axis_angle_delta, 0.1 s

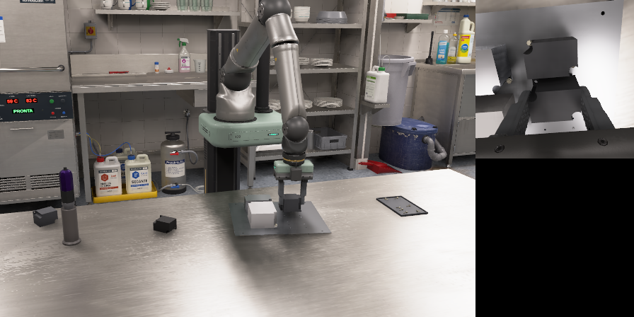R 504 32 52, 0 0 -100, 22 98 0, 54. Base. Camera 1759 -565 595, -91 31 -29, 31 95 2

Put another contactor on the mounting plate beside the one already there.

position: 0.0 0.0 -0.1; gripper: 4.4
base: 0.0 0.0 0.0
